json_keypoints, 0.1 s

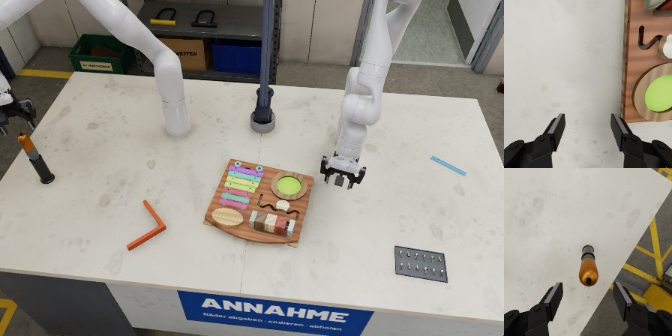R 360 -736 248, 0 0 -100, 45 -89 0, 70. L 344 276 100, -3 -2 -100, -23 -97 3, 65. Camera 1191 87 1103, -65 -7 -75, -11 99 0
{"right": {"points": [359.7, -735.6, 368.3, 339.4, -695.7, 248.2, 379.7, -776.6, 248.5]}, "left": {"points": [347.5, 279.1, 219.9, 334.3, 235.2, 101.2, 353.9, 317.5, 98.8]}}

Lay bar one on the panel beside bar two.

{"right": {"points": [359.6, -735.6, 368.4, 339.3, -695.7, 248.3, 379.6, -776.6, 248.6]}, "left": {"points": [342.3, 322.2, 220.9, 335.8, 277.9, 101.9, 342.3, 362.2, 100.2]}}
